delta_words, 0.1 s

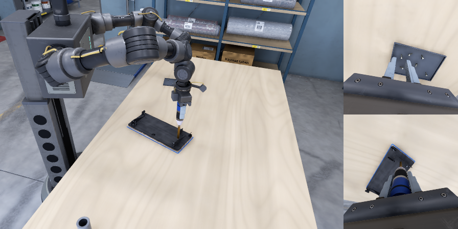R 77 639 890, 0 100 0, 26 0 -97, 35. L 112 786 1477, 0 100 -1, -100 0 7, 25. Base. Camera 1575, 3 59 81, 100 -6 0

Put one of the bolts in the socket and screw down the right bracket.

R left 1 down 1 close 10 L right 0 B500500500
